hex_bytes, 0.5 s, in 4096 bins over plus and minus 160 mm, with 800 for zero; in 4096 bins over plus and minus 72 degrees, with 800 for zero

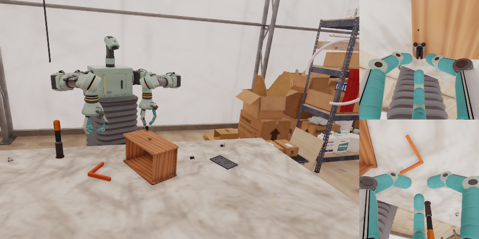R -382 445 1083, 0 100 1, -97 0 -24, 28, tips 0 -22 133, 19 11 133, -19 11 133. L -168 485 1377, 0 100 0, -32 0 -95, 26, tips 0 21 146, 18 -11 146, -18 -11 146. Base. Camera 705, 2 31 95, 100 -6 0

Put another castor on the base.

8008008008008008009D58007118958F988A89E70B88589A800800800800800800CED80080D801800800800800800800800800800
